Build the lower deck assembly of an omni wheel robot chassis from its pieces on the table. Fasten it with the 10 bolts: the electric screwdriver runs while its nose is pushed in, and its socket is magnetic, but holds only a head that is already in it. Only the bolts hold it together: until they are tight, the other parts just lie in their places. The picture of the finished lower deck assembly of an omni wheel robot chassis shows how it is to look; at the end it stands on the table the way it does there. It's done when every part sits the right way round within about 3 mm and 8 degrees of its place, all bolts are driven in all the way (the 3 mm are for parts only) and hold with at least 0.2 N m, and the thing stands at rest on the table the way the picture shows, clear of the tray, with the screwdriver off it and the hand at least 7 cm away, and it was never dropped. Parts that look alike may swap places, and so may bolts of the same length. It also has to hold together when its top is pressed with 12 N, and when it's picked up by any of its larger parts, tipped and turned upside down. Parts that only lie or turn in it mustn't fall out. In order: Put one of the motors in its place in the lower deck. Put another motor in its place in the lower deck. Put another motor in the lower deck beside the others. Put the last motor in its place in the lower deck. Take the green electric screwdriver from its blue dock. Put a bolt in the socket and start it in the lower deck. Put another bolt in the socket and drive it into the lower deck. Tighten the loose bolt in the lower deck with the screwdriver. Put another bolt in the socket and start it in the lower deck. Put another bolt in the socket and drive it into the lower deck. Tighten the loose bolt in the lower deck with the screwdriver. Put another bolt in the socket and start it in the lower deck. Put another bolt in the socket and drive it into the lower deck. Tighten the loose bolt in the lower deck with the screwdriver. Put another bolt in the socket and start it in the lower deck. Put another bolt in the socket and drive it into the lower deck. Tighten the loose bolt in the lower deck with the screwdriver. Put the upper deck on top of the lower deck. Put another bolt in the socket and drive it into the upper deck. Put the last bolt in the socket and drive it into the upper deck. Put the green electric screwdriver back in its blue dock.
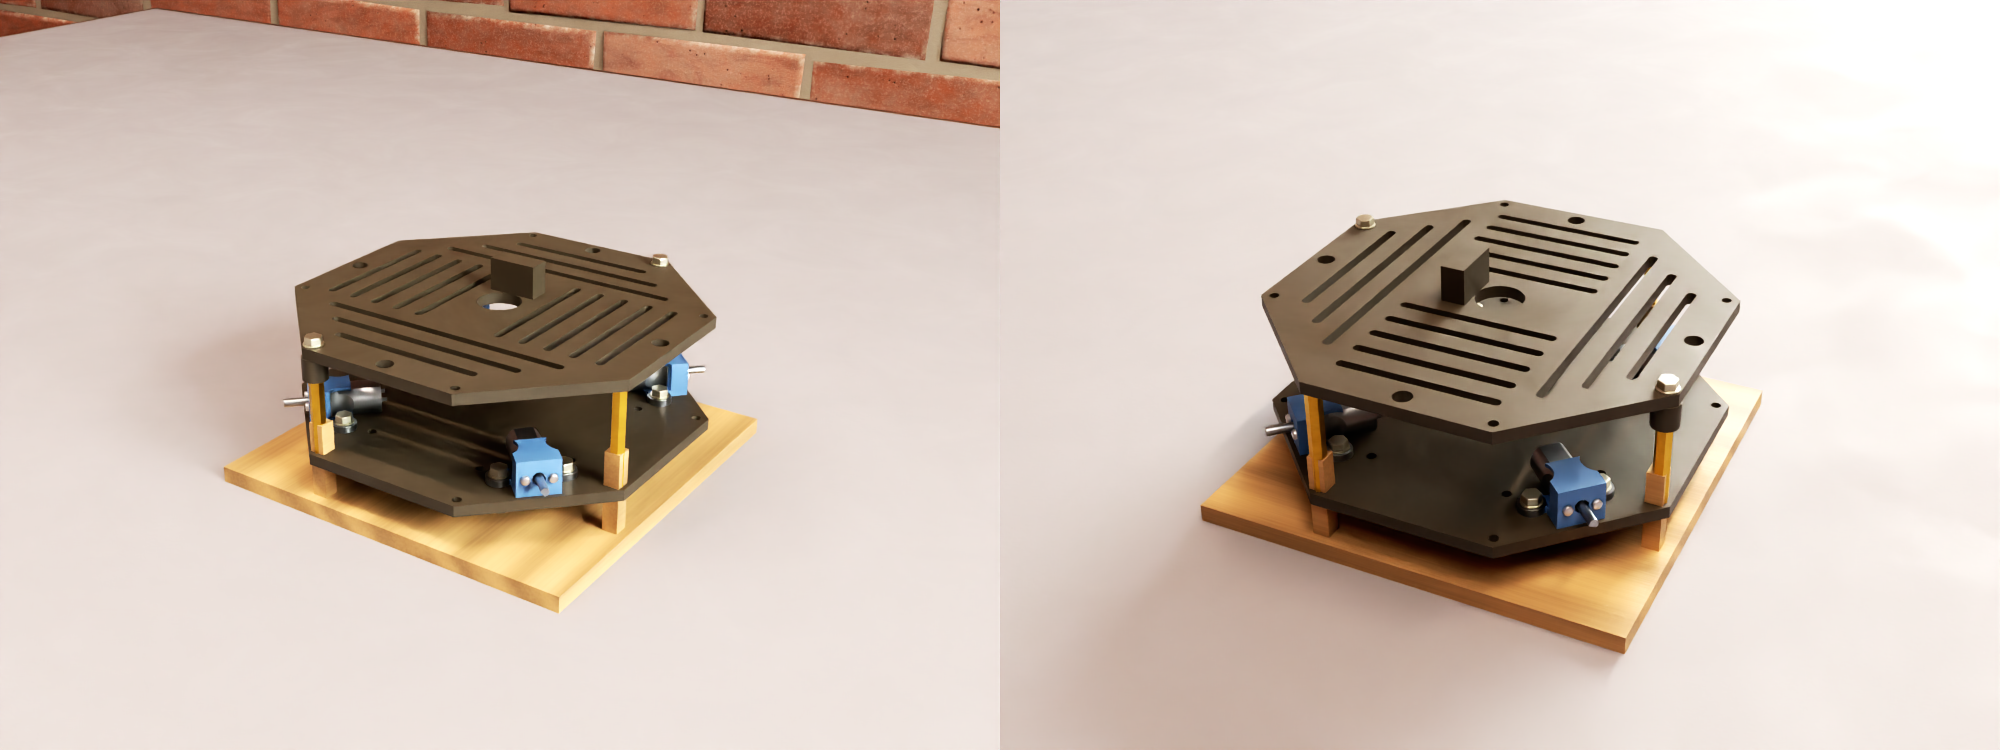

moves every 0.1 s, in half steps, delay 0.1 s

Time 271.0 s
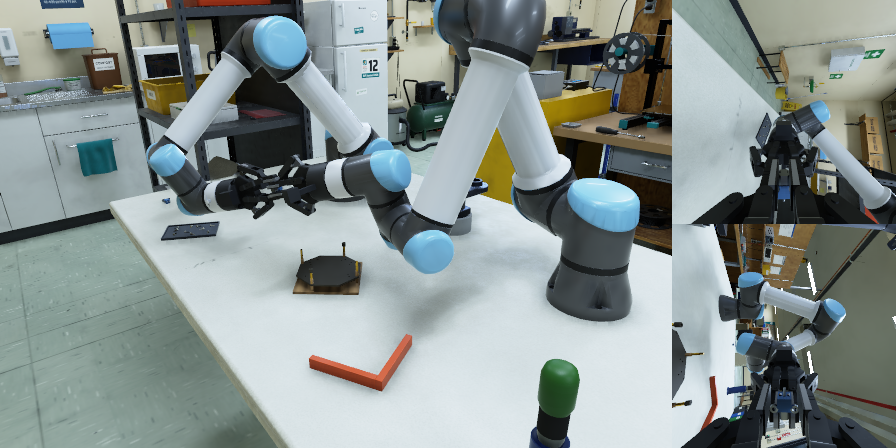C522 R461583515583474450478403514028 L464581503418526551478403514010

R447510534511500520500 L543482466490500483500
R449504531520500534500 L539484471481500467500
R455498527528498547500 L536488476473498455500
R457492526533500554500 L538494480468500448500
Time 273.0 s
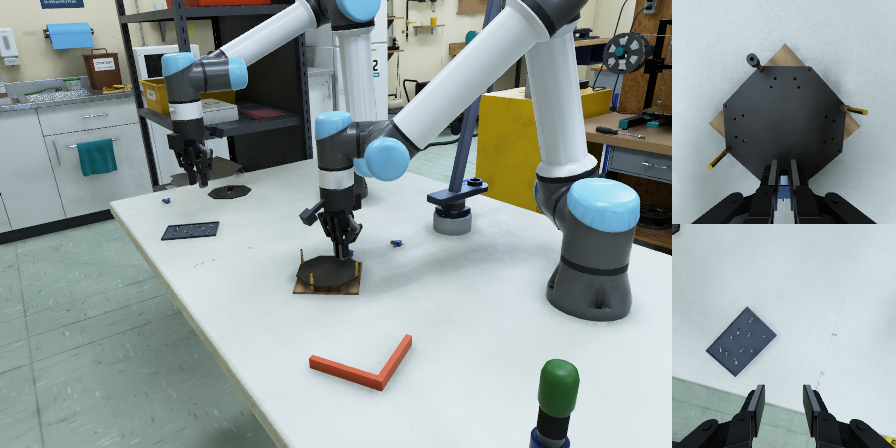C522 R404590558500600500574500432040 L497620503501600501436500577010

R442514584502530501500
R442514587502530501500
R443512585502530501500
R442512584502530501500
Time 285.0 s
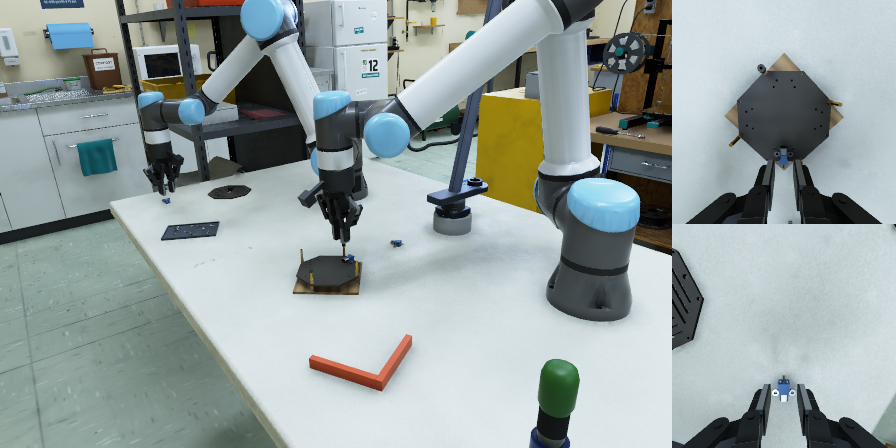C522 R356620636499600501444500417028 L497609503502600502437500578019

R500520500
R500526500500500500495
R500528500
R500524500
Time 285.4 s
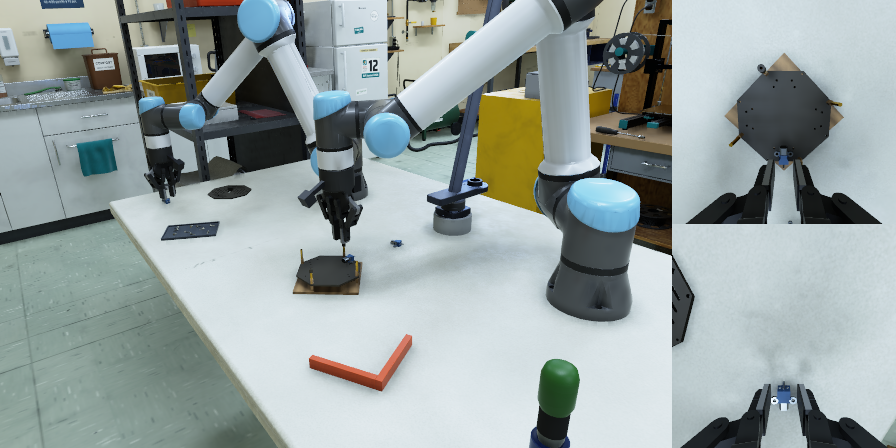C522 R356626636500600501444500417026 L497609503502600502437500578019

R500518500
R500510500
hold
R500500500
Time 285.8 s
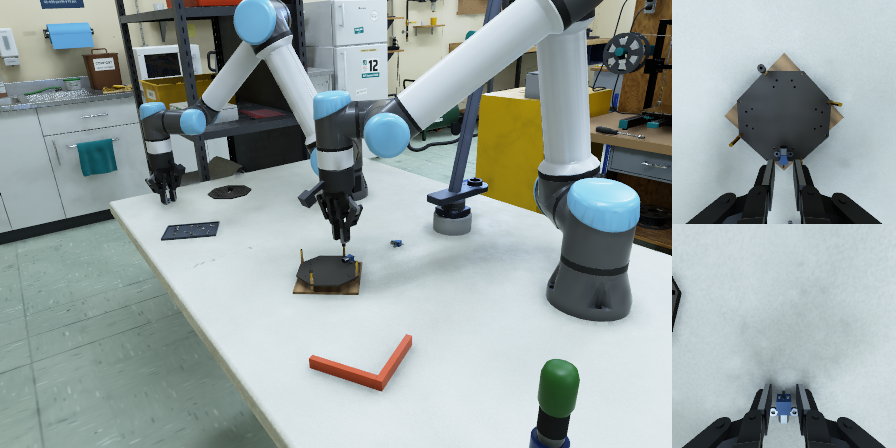C522 R356628636499600501444500417026 L497609503502600502437500578019

R500500500500500500474
hold
hold
hold
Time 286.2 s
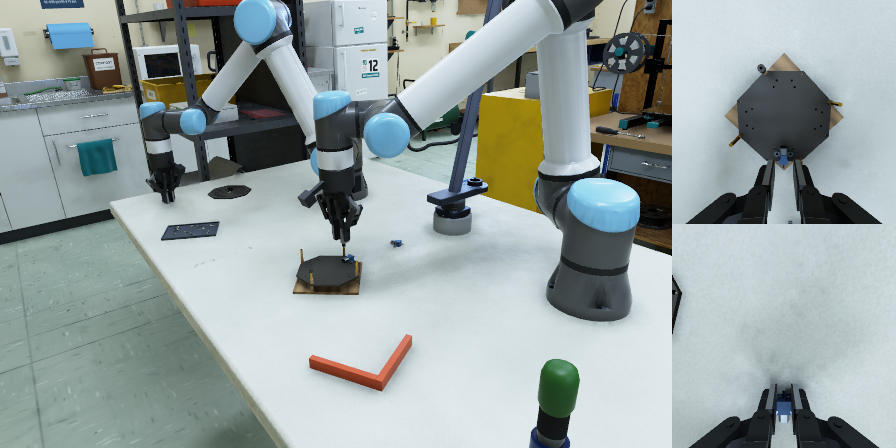C522 R356628636499600501444500417014 L497609503502600502437500578019

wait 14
L500498500500500500507
R500492500 L497492498
R500478500 L492480494
R503456495 L485466490507498505500
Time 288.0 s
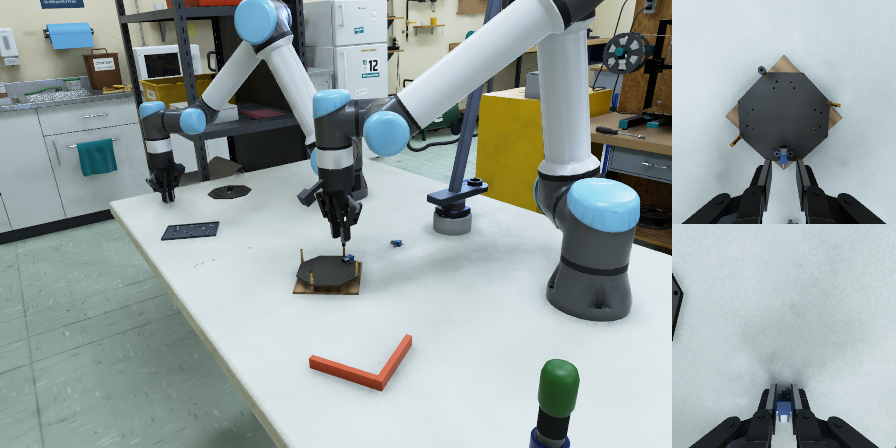C522 R356626636499600501444500417014 L497607503502600502437500578026

R512434486 L480452486514494512500
R520420475 L477446484524488522500
R526418467500498500500 L473446486532484532500
R534424455496492502500 L473446486537482538500
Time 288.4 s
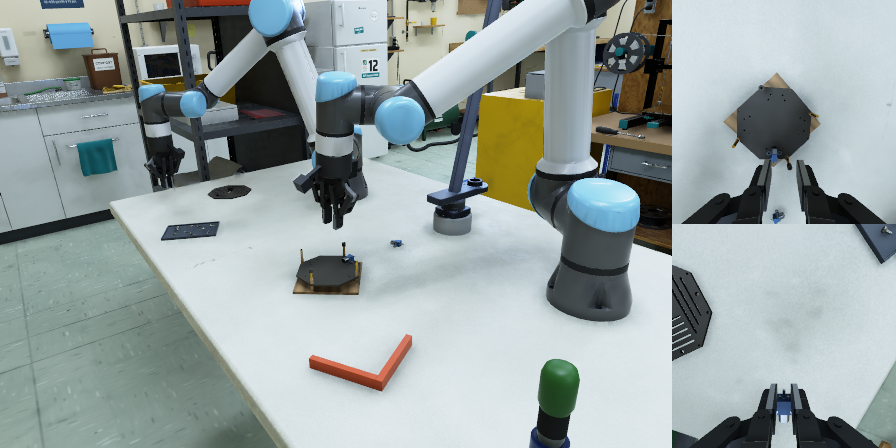C522 R361608630498600500445499416014 L491594499482596521432473568026

R544440440489484505500 L473444486537482541500
R554458430484476506500 L474442485538482543500
R557474428481470506500 L474444485535482544500
R558480423478466507500 L471444485534482546500
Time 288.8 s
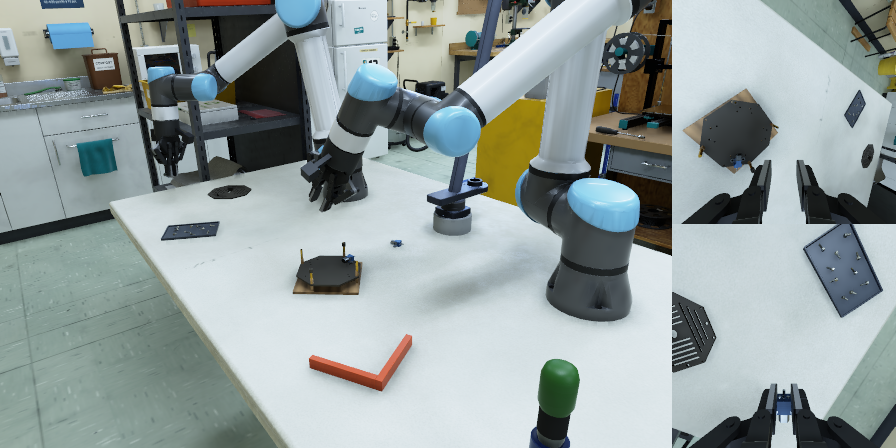C522 R371600616494599490460489409014 L486583496453580538437440550026

R559484422477466508500 L469446486534482546500
R560484420477466506500 L464460492531484546500
R562482421476466503500 L456482504530490545500
R562482421474466502500 L451504517526494540500
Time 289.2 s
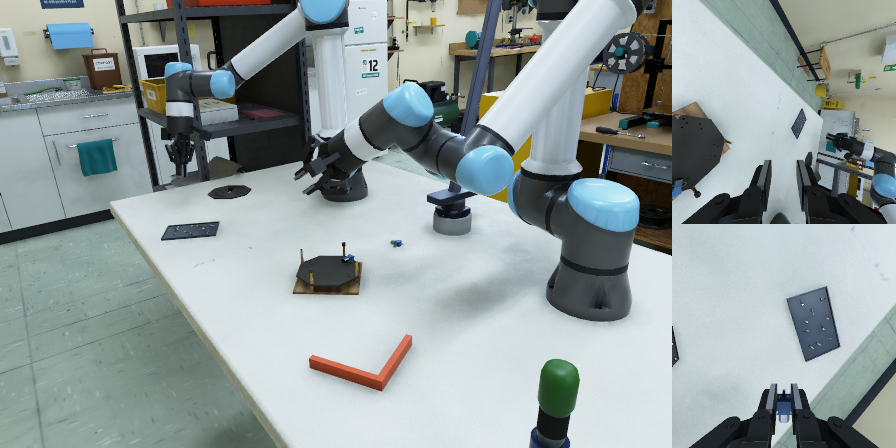C522 R387596597495595470488470405014 L476574495425547547460412524026

R561484423474466502500 L448524530522498535500
R563484424474464499500 L455530530518500530500
R564484422475464497500 L469526520513502519500
R564484423476466496500 L482516512509502511500
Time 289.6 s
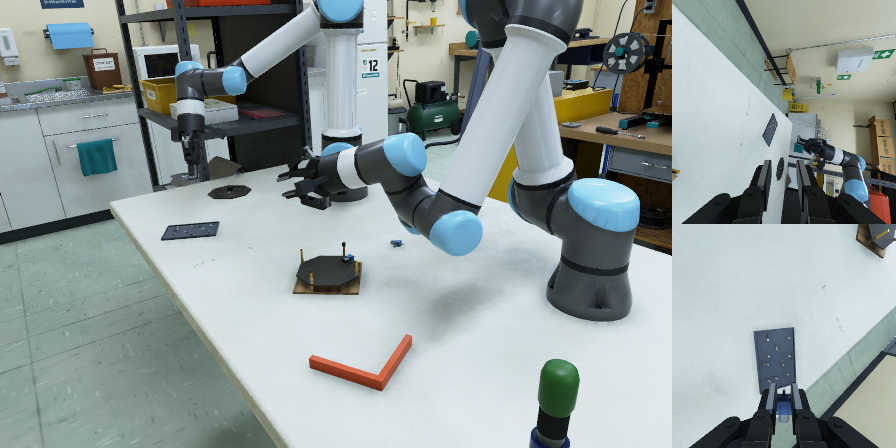C522 R399593582504590456510456411014 L469579500418529550475404515026

R562484421476466493500
R561482423474466492500
R562484421474466492500 L499500502
R564484422477466491500
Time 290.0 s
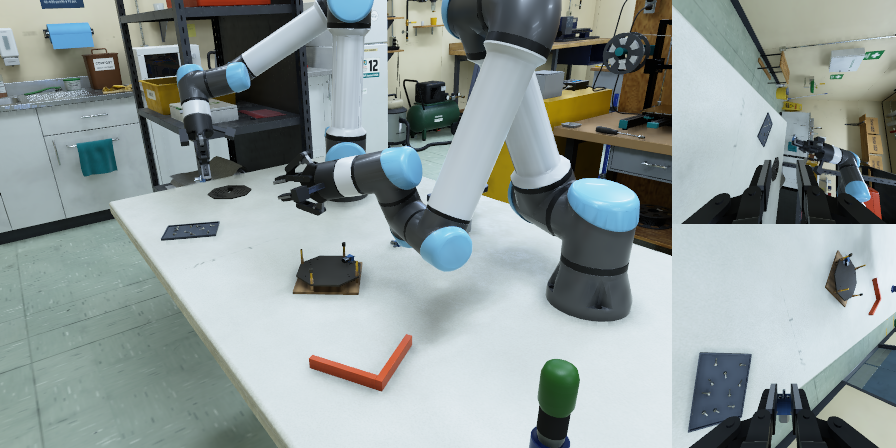C522 R413589565521580444529440425014 L468579501418526551477404513026

R563482424478466490500
R563482424478464487500
R564484422479464485500
R561484423480466484500
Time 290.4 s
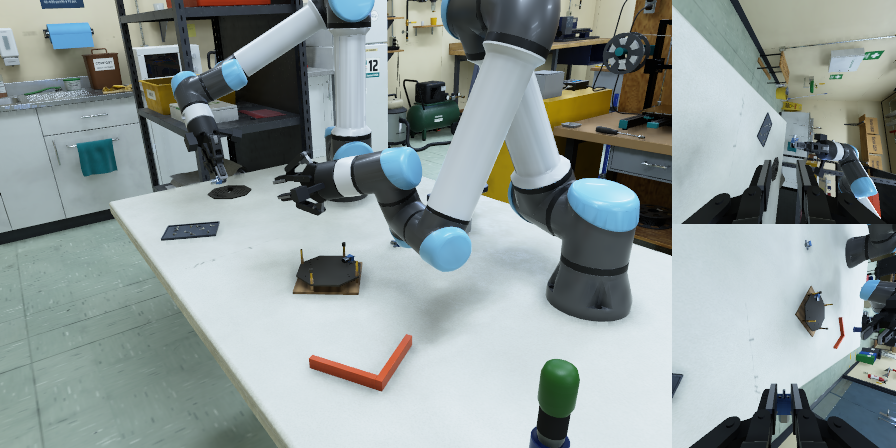C522 R427585548542569441541428444014 L468579501418526551477404513026

R563482424481466482500
R563484427480466479500
R564486425479468478500
R565490428475472470500
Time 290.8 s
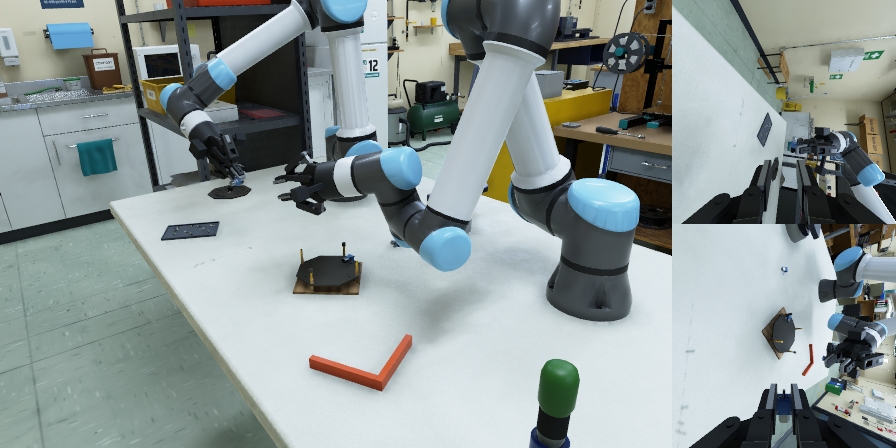C522 R441582531565553446541416466014 L468579501418526551477404513026

R564494432470476459500
R559500443468482451500
R552506456466490447500
R546510466466496444500
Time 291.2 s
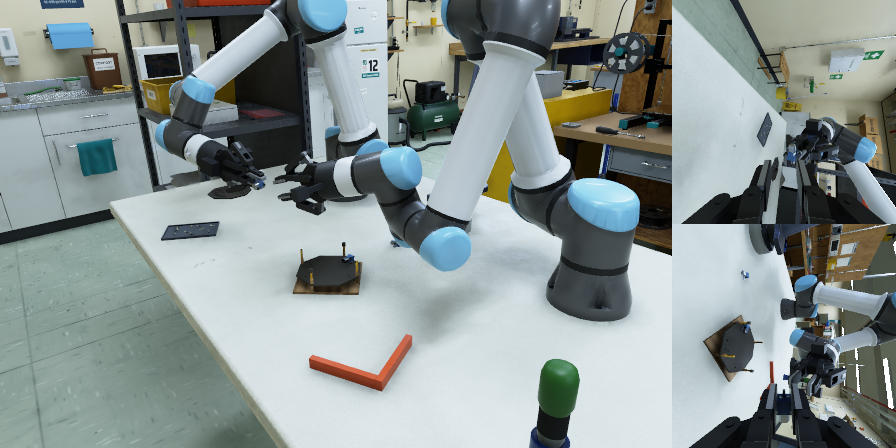C522 R455581519584517449515401492014 L468579501418526551477404513026

R538510473467498446500
R529510479473500455500
R520508485480500466500
R510506492486500478500
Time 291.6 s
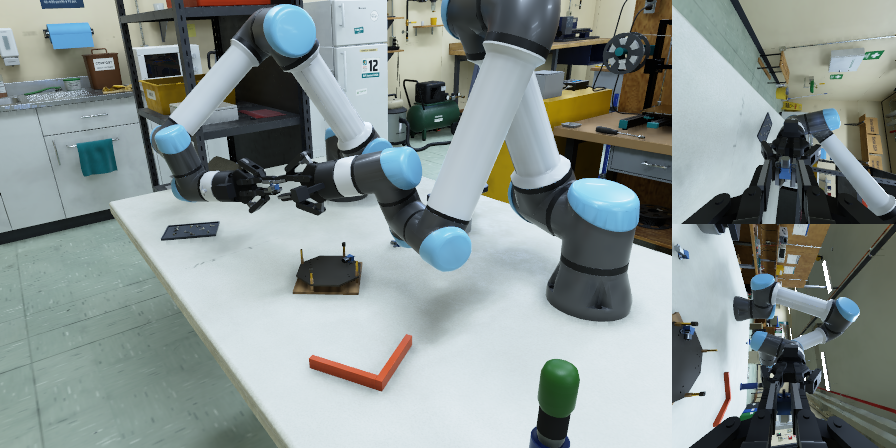C522 R463582514583477450481403512014 L467580501418526551477404513026

R504504498
hold
hold
hold
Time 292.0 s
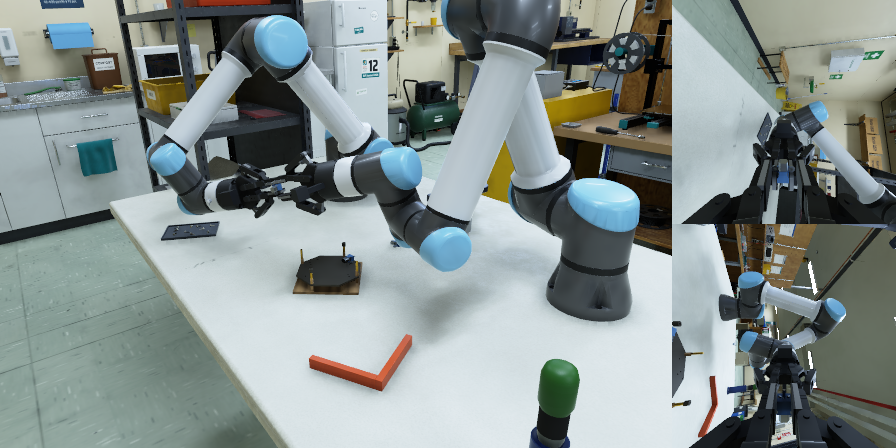C522 R463583514583474450478403514014 L468579501418526551477403513026

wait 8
L496502502499500502497
L489504509
L484506516
L481508516
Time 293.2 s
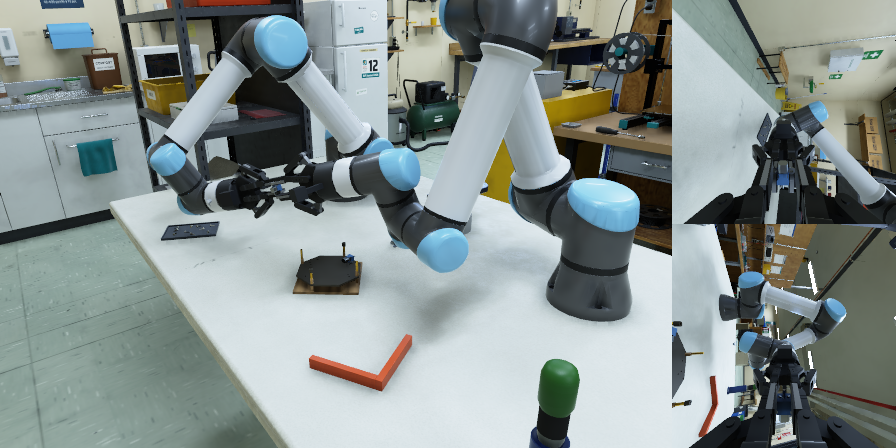C522 R463583514583474450479403514014 L466580502418526551478403514023

L482506512
hold
L499502502
L500500500500500500476
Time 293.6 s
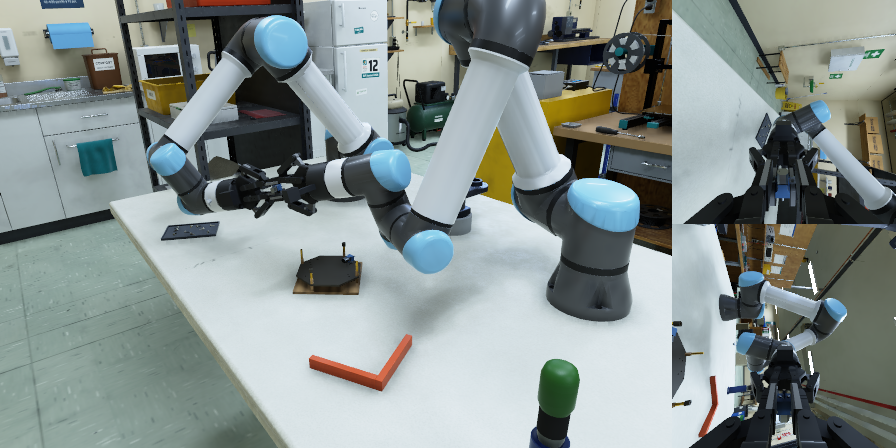C522 R463583514583474450479403514014 L463581504418526551478403514023

L500500500
hold
hold
hold
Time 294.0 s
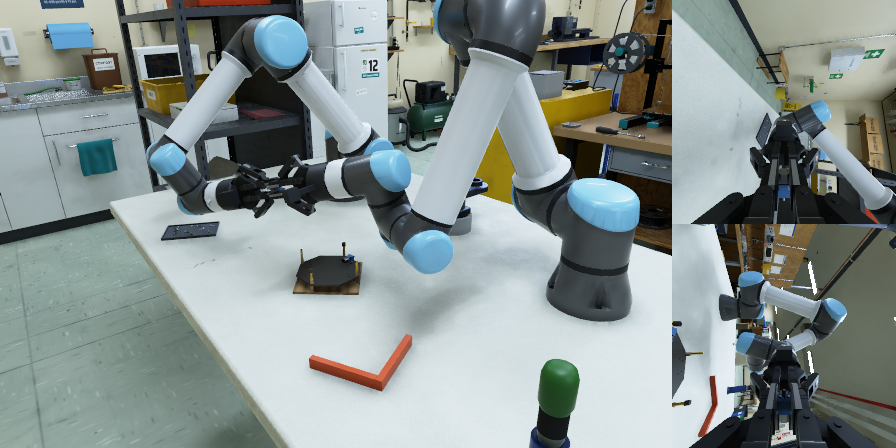C522 R463583514583474450478403514014 L463581504418526551478403514010

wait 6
R500500500500500500514
hold
hold
hold
hold
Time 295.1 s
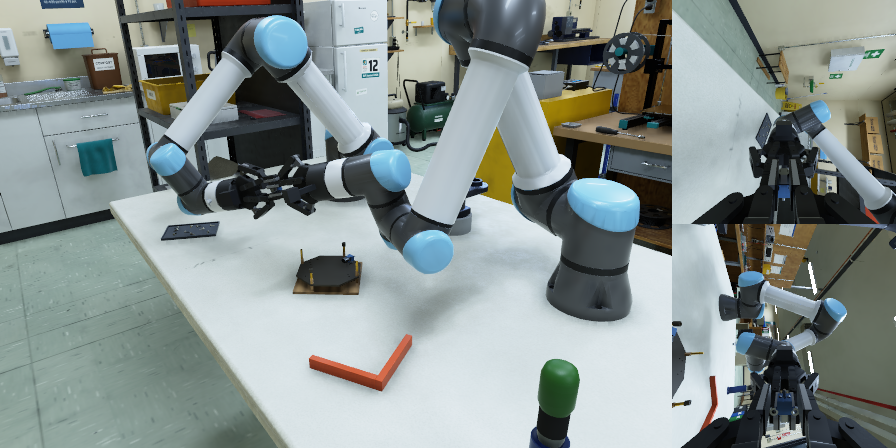C522 R463583514583474450478403514028 L463581504418526551478403514010

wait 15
R495502504 L505498496
R483506510 L515494489
R469508517502500501500 L526490479500500497500
R453510528506500509500 L539486471495500489500
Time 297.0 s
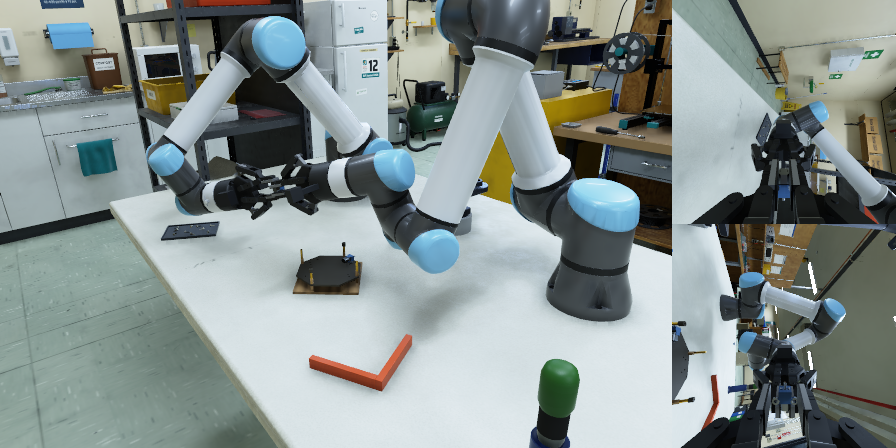C522 R458584517583476450480403513028 L467580501418528550476404514010

R449508535514498522500 L543484469486500478500
R452502530523498538500 L537486475477498462500
R457496526528500547500 L532490478471498451500
R458494525532500552500 L535496481467494446500
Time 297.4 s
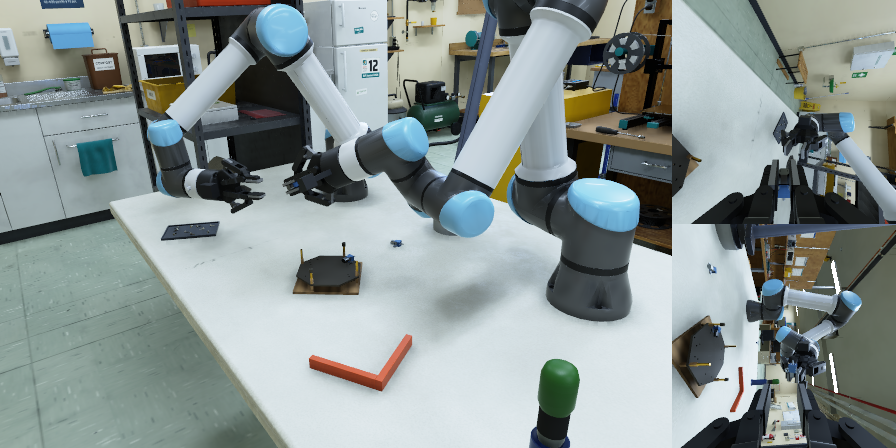C522 R447585524586508449507400496028 L475577495430556544452417528010

R456492525534500556500 L537500485467488446500
R453492526535502558500 L532514493472476449500
R455494527535502558500 L522532500476466454500
R456498528533500557500 L513548506481458460500
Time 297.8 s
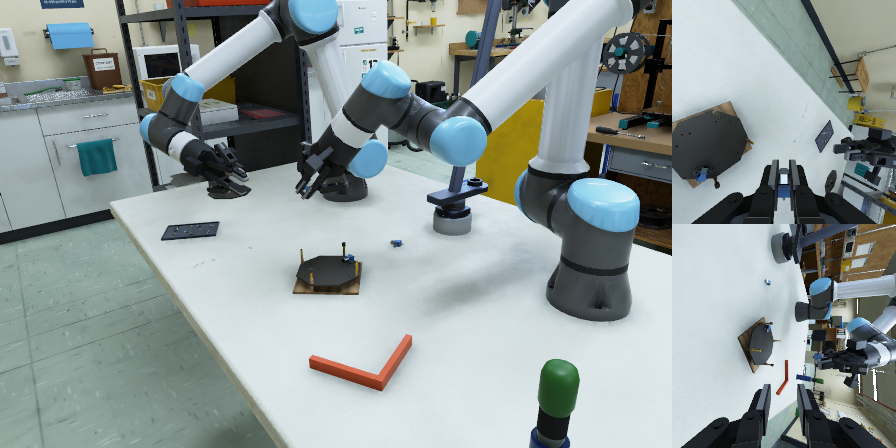C522 R437584530572554457546416472028 L481582494449584519421446528010

R455500530535500558500 L508558513488450465500
R453504528535500558500 L503566517495446469500
R452506527533500557500 L502568518498446472500
R453510528534500556500 L503568519499446473500
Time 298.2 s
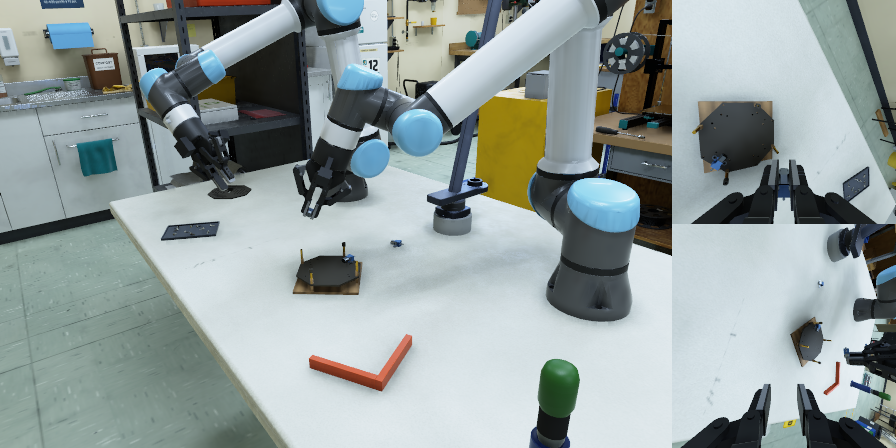C522 R427585535547584472572445456028 L482595497465594501406465499010

R456512528534500556500 L505564521502448472500
R455512527533500557500 L505566521507448473500
R454510531531500553500 L503566519510448475500
R457502541523500538500 L505562518512450476500
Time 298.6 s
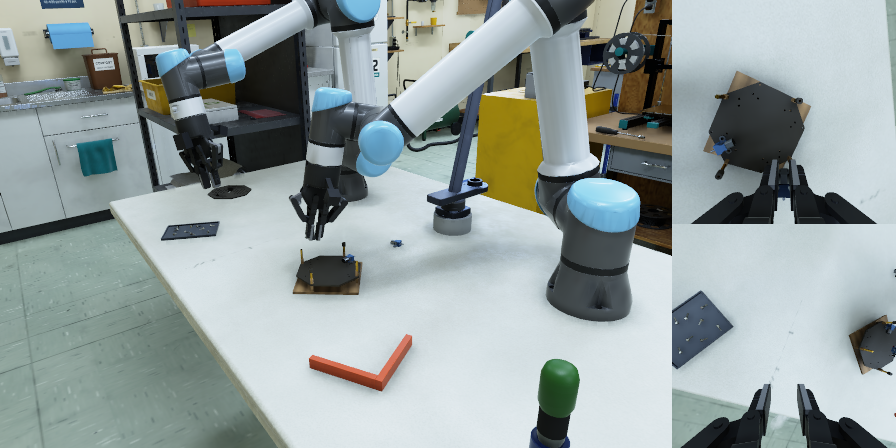C522 R417587542510599494585488448028 L483610501486599495410485460010

R461494546514500525500 L505554518512456479500
R470490540 L503538514510468485500
R482492529 L500524507508480491500
L499510504
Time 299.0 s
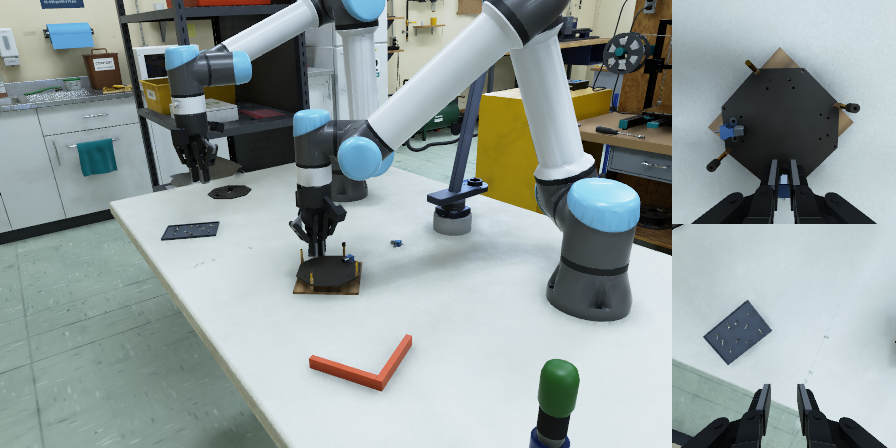C522 R410585551499600500585500447028 L484619504500600500422500437010

R498500503
L500500500500500500500
R500500500
hold
hold
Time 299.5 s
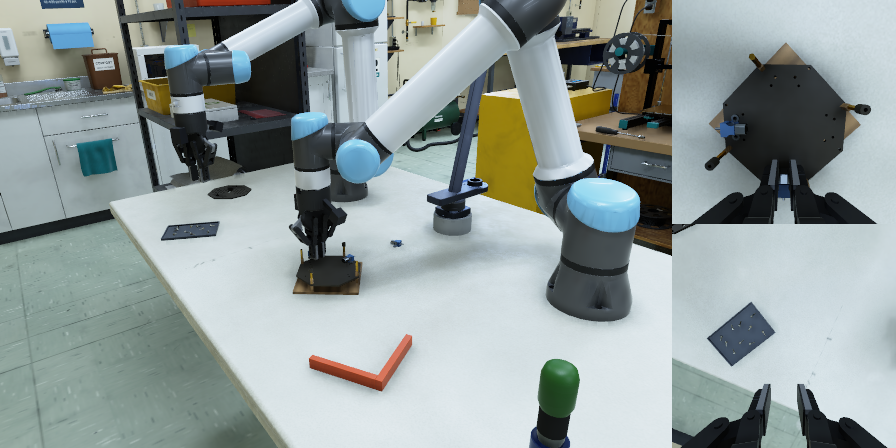C522 R410585551499600500585501447028 L484619505500600501423500437010

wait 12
L500504500502498501500
L500506500
L502506501
L502506501
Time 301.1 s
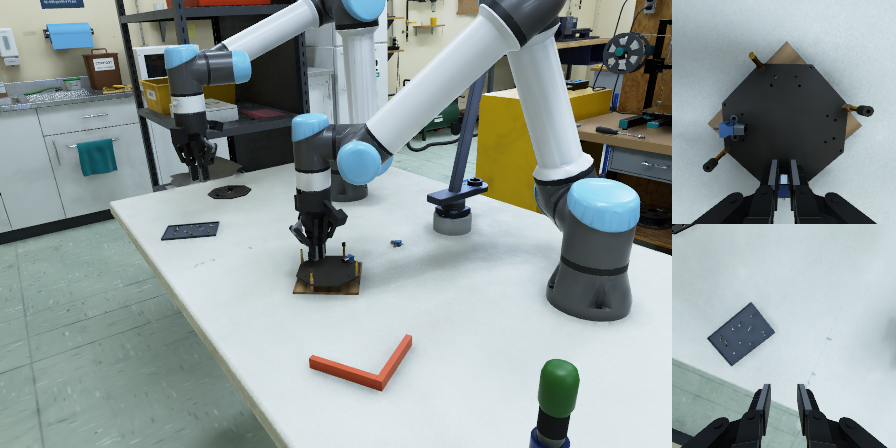C522 R410585551499600500585501447028 L484620505499600501423500436010

L500506500
L500506500
L500506500
hold
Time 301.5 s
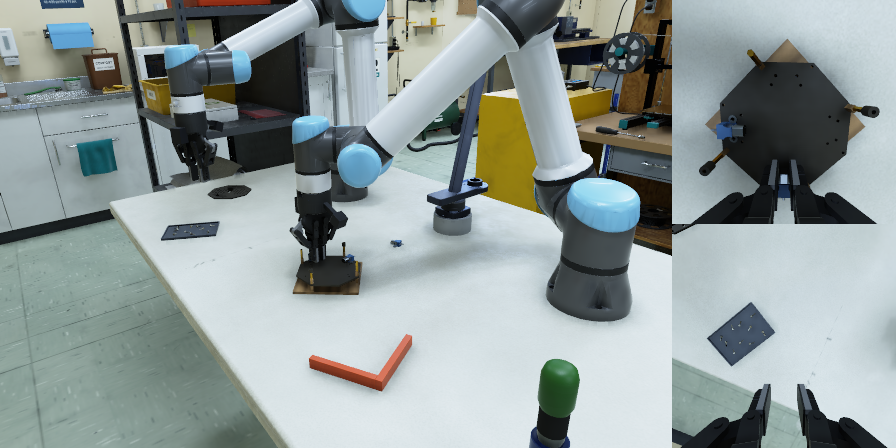C522 R410585551499600500585501447028 L484622505499600501423500436010

L499504502
L499504502
L500506500
L500504500
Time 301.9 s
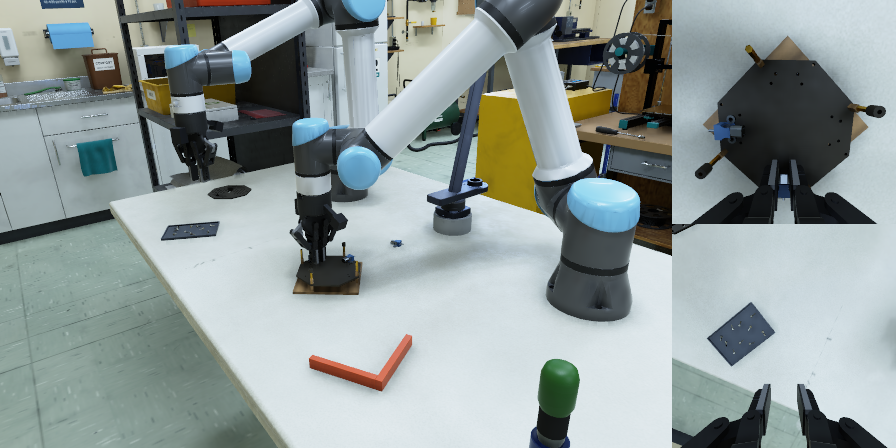C522 R410585551499600500585501447028 L484623505499600501423500436010

L500500500
hold
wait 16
L500500500500500500514
L500500500500500500509
